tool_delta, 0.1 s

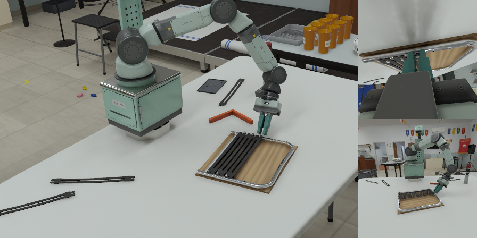R 248 968 1653, -29 80 -52, 87 0 -48, 11. Camera 1006, -4 47 88, 100 8 0

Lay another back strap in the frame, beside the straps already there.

R480494495504502501500
